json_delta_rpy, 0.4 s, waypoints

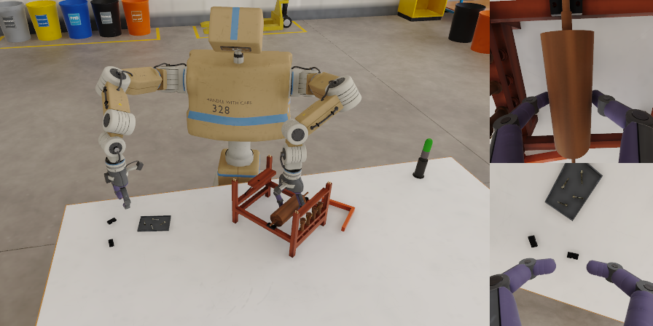R 489 -360 151, 0 -3 -100, 79 61 -1, 35, tips 0 -26 130, 0 25 131. L 412 204 91, 0 -1 -100, -60 -80 1, 46, tips 0 30 145, 0 -32 146. Base. Camera 1474 107 1006, -82 -5 -56, -6 100 1

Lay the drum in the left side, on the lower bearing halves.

{"right": {"position": {"x": -0.1, "y": -0.1, "z": -0.1}, "grip": 0.28, "thumb": {"thumb_x": 0.0, "thumb_y": -0.7, "thumb_z": 0.0}, "index": {"index_x": 0.0, "index_y": 0.1, "index_z": -0.1}}, "left": {"position": {"x": 0.5, "y": -0.4, "z": -4.1}, "grip": 0.38, "thumb": {"thumb_x": 0.0, "thumb_y": 2.9, "thumb_z": 0.2}, "index": {"index_x": 0.0, "index_y": -2.3, "index_z": 0.2}}, "base": {"forward": 0.0, "left": -0.1, "turn_left": 0.0}}
